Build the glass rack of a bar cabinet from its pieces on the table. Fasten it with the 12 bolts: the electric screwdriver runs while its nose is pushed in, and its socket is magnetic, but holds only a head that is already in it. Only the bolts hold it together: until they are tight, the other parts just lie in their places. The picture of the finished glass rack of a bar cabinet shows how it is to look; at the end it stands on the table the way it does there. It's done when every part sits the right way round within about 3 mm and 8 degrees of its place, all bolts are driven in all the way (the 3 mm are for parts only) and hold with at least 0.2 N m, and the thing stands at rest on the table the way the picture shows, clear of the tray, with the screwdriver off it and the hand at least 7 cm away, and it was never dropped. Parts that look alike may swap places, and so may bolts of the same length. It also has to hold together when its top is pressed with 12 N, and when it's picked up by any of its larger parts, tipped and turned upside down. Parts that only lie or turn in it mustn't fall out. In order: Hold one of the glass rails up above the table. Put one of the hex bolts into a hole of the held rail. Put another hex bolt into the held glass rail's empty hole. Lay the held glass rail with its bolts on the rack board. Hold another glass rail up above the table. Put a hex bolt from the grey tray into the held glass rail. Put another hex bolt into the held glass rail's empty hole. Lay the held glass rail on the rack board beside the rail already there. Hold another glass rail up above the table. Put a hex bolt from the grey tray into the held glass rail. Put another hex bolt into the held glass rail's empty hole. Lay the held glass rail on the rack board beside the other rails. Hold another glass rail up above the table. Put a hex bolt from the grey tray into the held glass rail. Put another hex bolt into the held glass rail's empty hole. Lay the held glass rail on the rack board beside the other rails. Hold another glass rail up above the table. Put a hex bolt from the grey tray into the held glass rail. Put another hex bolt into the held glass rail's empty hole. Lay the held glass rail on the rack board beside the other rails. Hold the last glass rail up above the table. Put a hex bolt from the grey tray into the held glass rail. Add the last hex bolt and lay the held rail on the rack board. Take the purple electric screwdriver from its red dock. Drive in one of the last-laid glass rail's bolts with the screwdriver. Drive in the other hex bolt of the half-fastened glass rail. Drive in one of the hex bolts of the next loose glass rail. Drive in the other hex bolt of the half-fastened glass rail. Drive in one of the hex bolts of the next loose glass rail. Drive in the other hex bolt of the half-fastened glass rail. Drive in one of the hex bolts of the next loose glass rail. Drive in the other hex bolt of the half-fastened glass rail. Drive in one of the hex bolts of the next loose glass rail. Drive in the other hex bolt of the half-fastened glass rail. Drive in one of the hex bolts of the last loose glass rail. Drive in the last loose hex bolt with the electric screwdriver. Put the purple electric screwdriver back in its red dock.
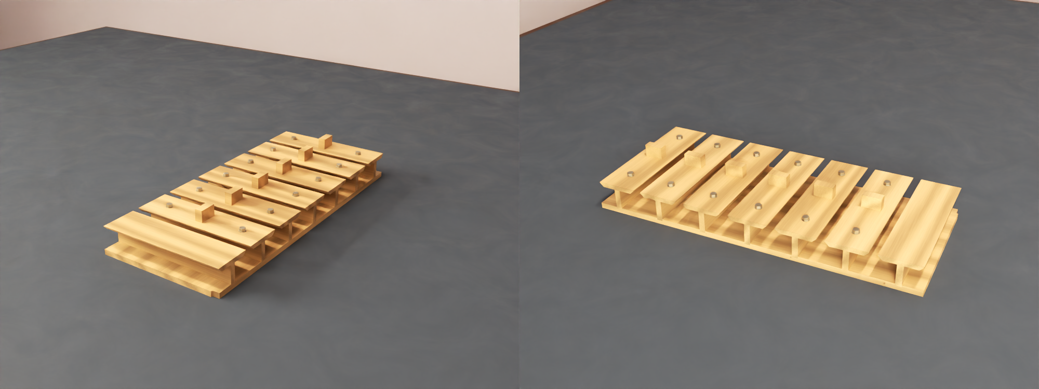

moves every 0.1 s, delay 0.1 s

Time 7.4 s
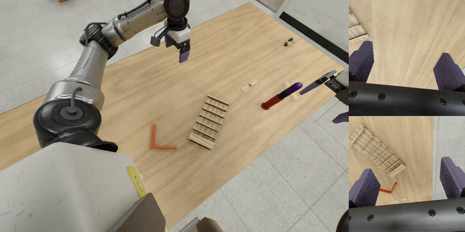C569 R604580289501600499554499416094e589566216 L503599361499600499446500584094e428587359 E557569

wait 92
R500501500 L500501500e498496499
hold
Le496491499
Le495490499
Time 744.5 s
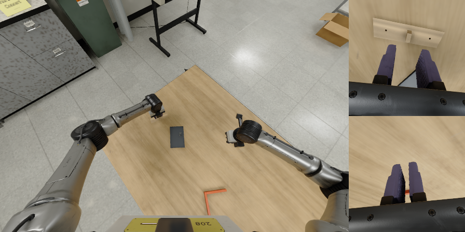C568 R578669282501600500600499501010e641612230 L474699330501600500591499542033e420624276 E500569

L500506501
hold
hold
hold
hold
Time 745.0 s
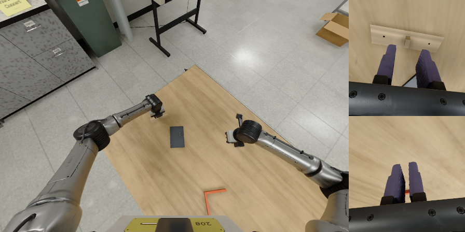C568 R578669282501600500600499501010e641612230 L474700330501600501591499541033e421624275 E500569

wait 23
L500501500500500500496
L500504500
L500508500
L500513499
L500518499501500500500
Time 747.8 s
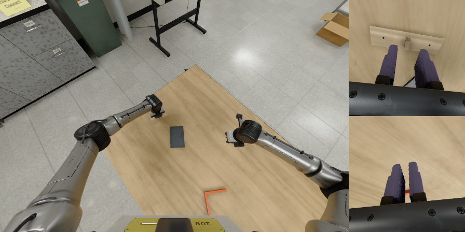C568 R578669282501600500600499501010e641612230 L474702330501600501591499541029e422626275 E500569

L501519499
L501517500
L500512501
L500509500
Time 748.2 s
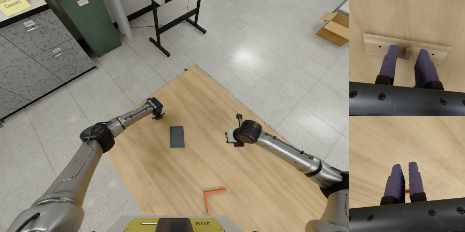C568 R578669282501600500600499501010e641612231 L474710330501600501591499541029e426628274 E500569

L500505500
hold
hold
L499500500500500501470
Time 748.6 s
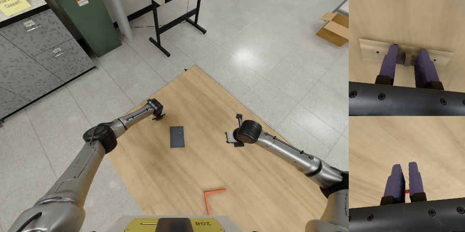C568 R578669282501600500600499501010e641612230 L474712330501600501591499541029e427629274 E500569

L499500500
L500500500500500500500
hold
hold
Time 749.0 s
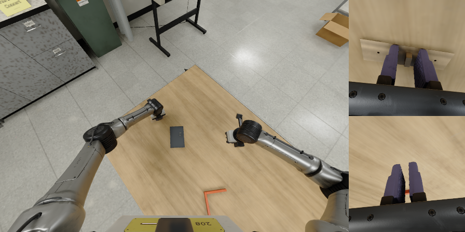C568 R578669282501600500600499501010e641612230 L474712330500600501591499541018e427628274 E500569

hold
hold
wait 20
L500499500
L500497500
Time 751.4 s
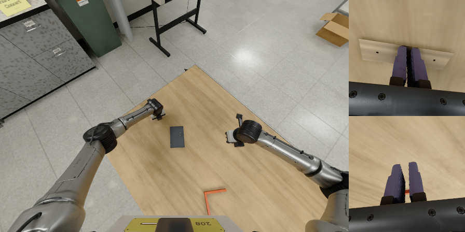C568 R578669282501600500600499501010e641612230 L474712330500600501591499541006e427628274 E500569

L500493500
L501486497
L503480494500501500500
L506473488500502500500
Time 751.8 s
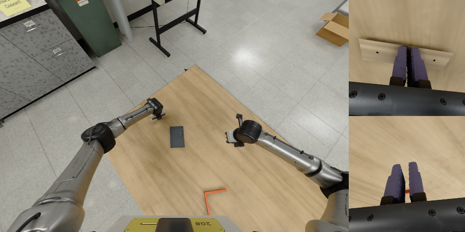C568 R578669282501600500600499501010e641612230 L474707329500600502591499541006e423627274 E500569

L509468484499503500500
L511463479499504500500
L512461475499504500500
L512461474499504500500
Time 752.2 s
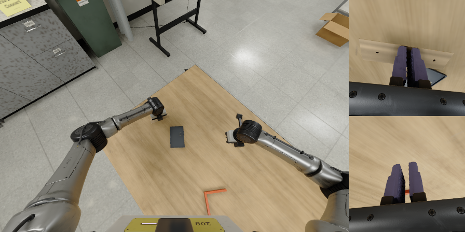C568 R578669282501600500600499501010e641612230 L478693322500600501593499537006e415624274 E500569

L511462474499504500500
L511462475499504500500
L511462475499504500500
L511466479499504500500e496489506
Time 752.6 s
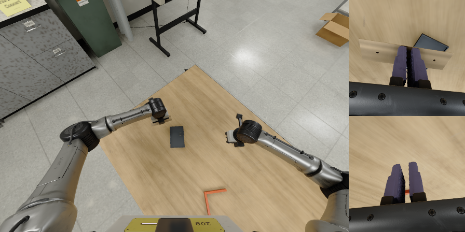C568 R578669282501600500600499501010e641612230 L483677311500600501595499532006e410620275 E500569

L510472483499504500500
L508480489
L506488492
L503494495
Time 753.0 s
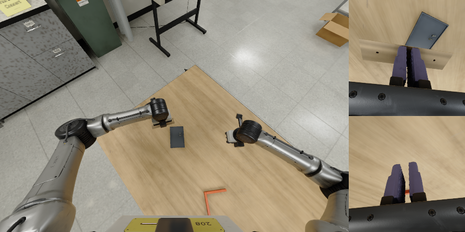C568 R578669282501600500600499501010e640612230 L487666304500600500596500527006e410617276 E500569

L501498498500501500500
hold
hold
hold
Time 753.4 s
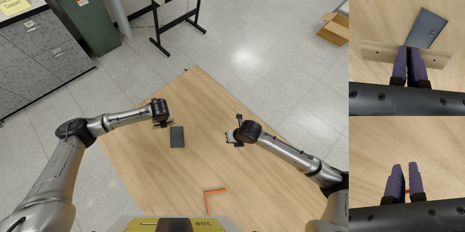C568 R578669282501600500600499501010e640612230 L487666303500600500596500527006e410617277 E500569

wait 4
B498498507
B494495519
B489491534
B485487548
B481484560
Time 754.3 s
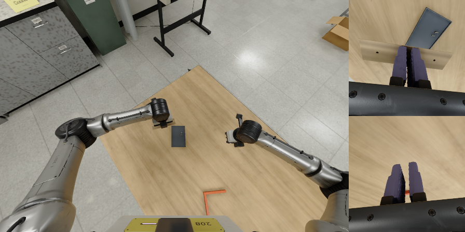C568 R575669284501600500600499503010e638612232 L484666304500600500596500528006e407618276 E500569

B477483568
B474484573
B473485575
B473486573
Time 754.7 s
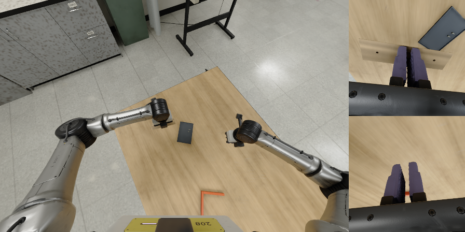C568 R571669282501600500600499506010e635612235 L479666299500600500595500531006e402617264 E500569

B474488568
B476491561
B480494550
B485496537
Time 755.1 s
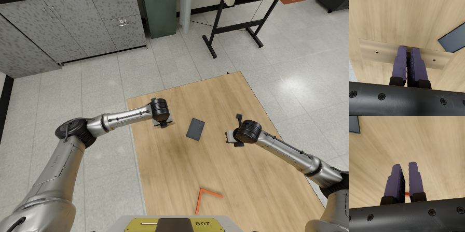C569 R575670280501600500600499505010e638612231 L483666297500600500595500530006e406618265 E500569

B491498523
hold
hold
hold
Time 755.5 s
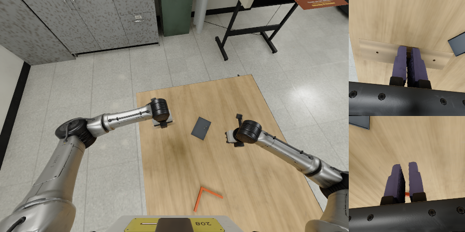C569 R572671280501600500600499500010e634614227 L482668302500600500597500525006e404620277 E500569

hold
hold
hold
hold
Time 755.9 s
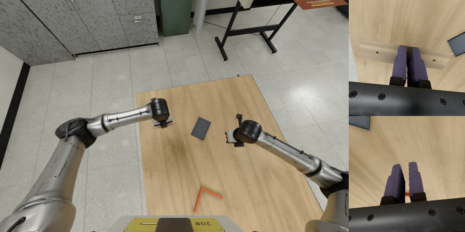C569 R572671280501600500600499500010e634614227 L482668302500600500597500525006e404620277 E500569

hold
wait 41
R498502502500497501500
R495505506500493502500
R491512514500487504500
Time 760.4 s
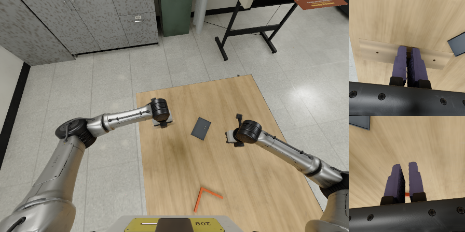C569 R572672281500600500600500503010e633615228 L482668302500600500597500525006e404620277 E500569

R487520522501480505500
R483527527502473507500
R480532529503468509500
R479534531505465510500
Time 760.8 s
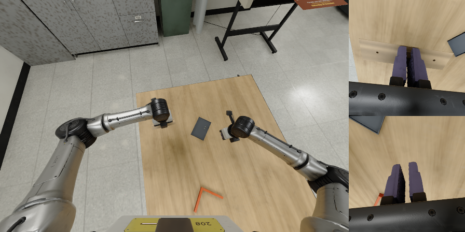C569 R566681290491600500593508535010e627622234 L482668302500600500597500525006e404620277 E500569

R478534533506464510500
R478533533507465510500
R478533531508467509500
R483531526508472508500
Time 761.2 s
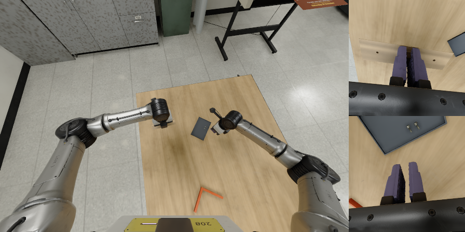C569 R557696304476597500562515577010e616629244 L482668302500600500597500525006e404620277 E500569

R488529521507479506500
R493523514505487504500
R497515507503493502500
R499507503
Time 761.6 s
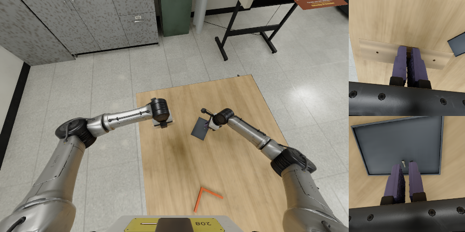C569 R552707311469595501538512592010e608633248 L482668302500600500597500525006e404620277 E500569

hold
hold
hold
hold
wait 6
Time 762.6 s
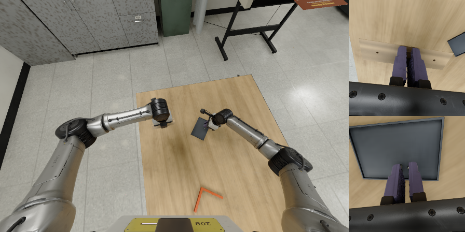C569 R552708312469595501537511592010e608633248 L482668302500600500597500525006e404620277 E500569

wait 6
R500501500
R497503501500499500500
R493506502499497500500
R491508503499497500500
R491508502500497500500
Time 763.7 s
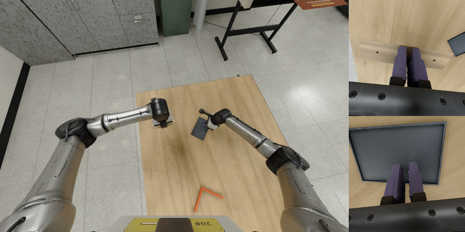C569 R549710313469595499534512593010e605634250 L482668302500600500597500525006e404620277 E500569

R495507501500498500500
R497506500
R500505500
R500504500
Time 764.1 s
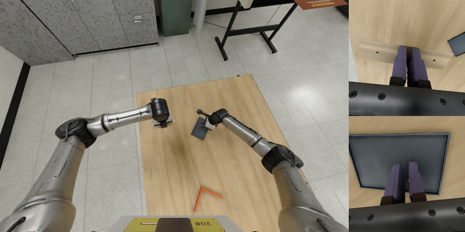C569 R548712313469595499532512594010e603635251 L482668302500600500597500525006e404620277 E500569

hold
R500502500500500500496
hold
R499502499
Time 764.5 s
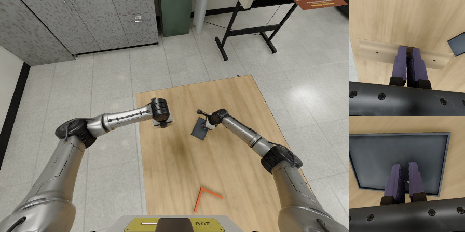C569 R548713313469595499532512594010e603635251 L482668302500600500597500525006e404620276 E500569

R499502499
hold
R500498499
R500493499
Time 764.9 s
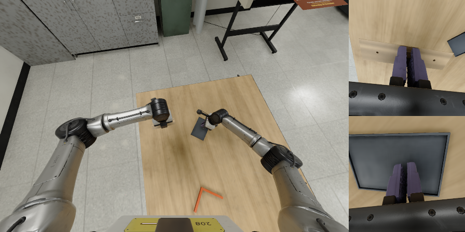C569 R548713313469595499532512594006e603635251 L482668302500600500597500525006e404620276 E500569

R500493500
hold
hold
hold
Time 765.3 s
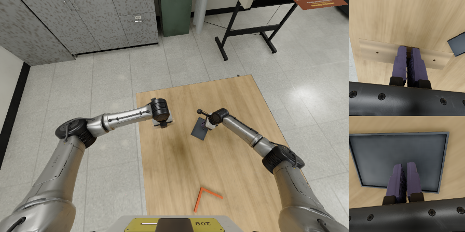C569 R548711313469595499532512594006e604635251 L482668302500600500597500525006e404620276 E500569

Re495510492
hold
hold
hold
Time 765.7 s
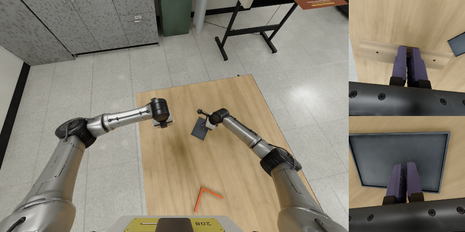C569 R548711313469595498532512594006e602637249 L482668302500600500597500525006e404620277 E500569

R500499501
hold
hold
hold
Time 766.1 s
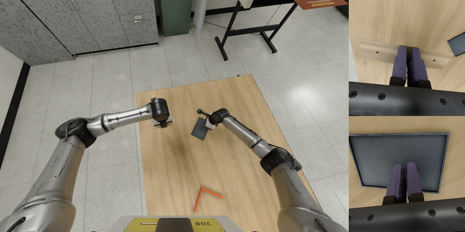C569 R548711313469595499532512594006e603637249 L482668302500600500597500525006e404620277 E500569

hold
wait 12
R498498499501501499500
R495494499504503496500
R491489497509507492500
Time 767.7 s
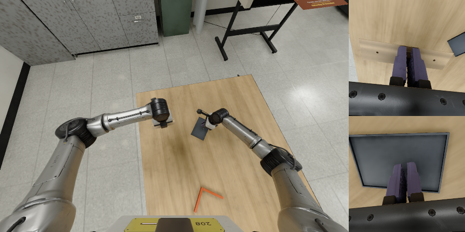C569 R547709313471596501535509593006e603637248 L482668302500600500597500525006e404620277 E500569

R486484496514510489500
R479479493520514487500
R473475490525517486500
R468471489530520489500
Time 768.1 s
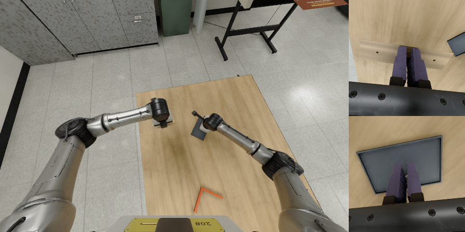C569 R539701310492595531550477583006e603640243 L482668302500600500597500525006e404620277 E500569

R466467489534520494500
R463464488536518502500
R462462487537516510500
R460462487536511518500
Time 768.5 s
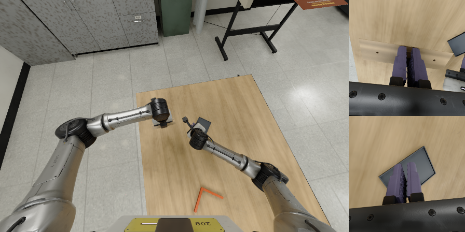C569 R524685305505568574570445546006e593651230 L482668302500600500597500525006e404620277 E500569

R459462487534506525500
R459463487531501531500e485512470
R461464487529496535500
R464468489526492535500e490506481
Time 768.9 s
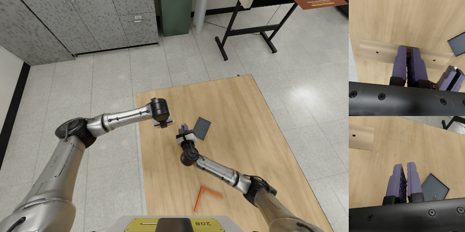C569 R508669300488526596592465521006e586656218 L482668302500600500597500525006e404620277 E500569

R467474491522490533500
R471480498517490526500
R476486507512492519500
R483492515507495511500
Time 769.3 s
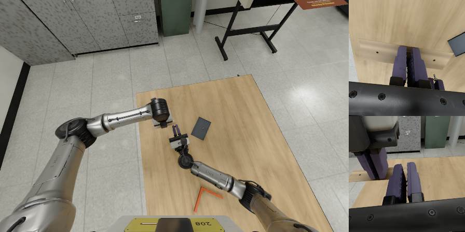C569 R495660298472493596596496528006e581658216 L482668302500600500597500525006e404620277 E500569

R489498519503498505500
R494500516e493499515
R497500511
R499500506
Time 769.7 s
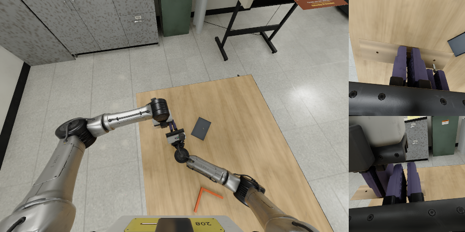C569 R492659305471489595596500529006e577658222 L482668302500600500597500525006e404620277 E500569

hold
hold
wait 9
R500501500
hold
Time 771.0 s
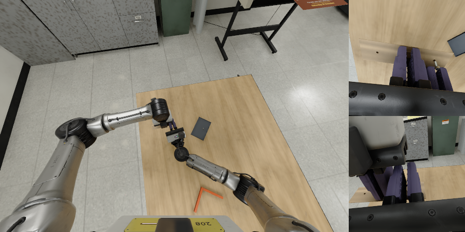C569 R492659305471489595596500529006e577658222 L482668302500600500597500525006e404620277 E500569

R501502499
R501502498501500500500
R501502498
R500502499
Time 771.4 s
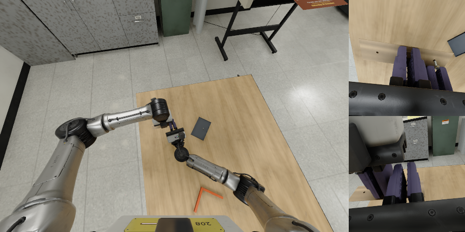C569 R492660305471488595596500529006e577658222 L482668302500600500597500525006e404620277 E500569

R500502499
hold
hold
hold
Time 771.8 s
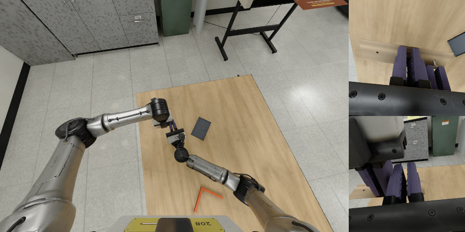C569 R492661305471488595596500529006e577658222 L482668302500600500597500525006e404620277 E500569

hold
Re494504487
hold
hold
R501500501
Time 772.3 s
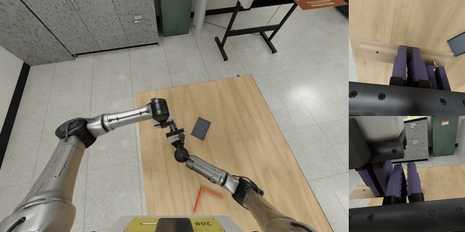C569 R492661304471488595596500529006e576659218 L482668302500600500597500525006e404620276 E500569

hold
hold
hold
hold
